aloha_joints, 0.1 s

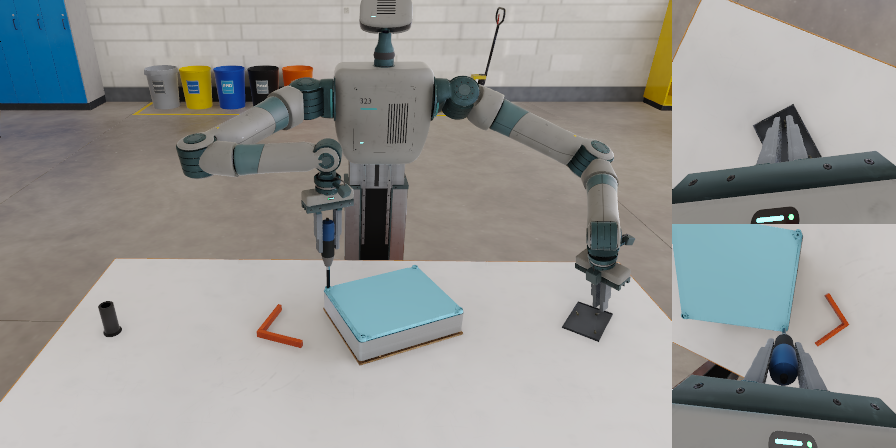R joints 78 42 -84 129 -98 95 64, 460 -170 218, -1 -1 -100, 38 -93 0, 37. L joints 38 64 -55 90 58 -92 143, 489 598 39, -17 27 -95, 85 52 -1, 10. Torso joints 771. Base. Camera 1648 -142 896, -89 0 -46, 0 100 -1
[0.671, 1.126, -0.963, 1.565, 1.020, -1.604, 2.499, 0.08, 1.364, 0.731, -1.463, 2.247, -1.702, 1.651, 1.113, 0.29, 0.771, 0.000, 0.000, 0.000]

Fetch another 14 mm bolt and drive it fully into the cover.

[0.666, 1.126, -0.963, 1.563, 1.019, -1.597, 2.498, 0.08, 1.373, 0.732, -1.455, 2.253, -1.692, 1.656, 1.117, 0.00, 0.771, 0.000, 0.000, 0.001]
